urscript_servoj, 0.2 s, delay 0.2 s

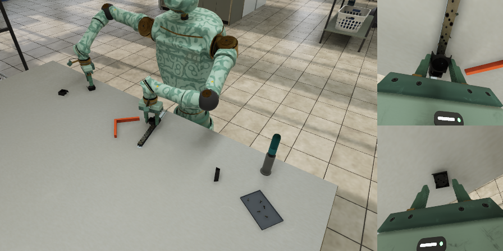R joints 37 99 -56 106 110 -69 54, 340 -537 55, 0 1 -100, -43 -90 -1, 58. L joints 80 18 -90 106 104 -108 -43, 415 24 49, 0 -1 -100, 26 -97 1, 45. Torso joints 261. Base. Camera 1176 735 866, -65 -42 -63, -56 83 3
servoj([0.6544, 1.7357, -0.9852, 1.8561, 1.9234, -1.2114, 0.9384]) # right
rq_move(121) # right
servoj([1.3998, 0.3225, -1.5635, 1.8484, 1.8193, -1.8897, -0.7523]) # left
rq_move(151) # left
set_torso([0.261])
set_base([0.000, 0.000, 0.0000])

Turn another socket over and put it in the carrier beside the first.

servoj([0.6429, 1.7137, -0.9918, 1.8439, 1.8906, -1.1996, 0.9545]) # right
servoj([1.4003, 0.3228, -1.5631, 1.8483, 1.8203, -1.8897, -0.7523]) # left
rq_move(174) # left
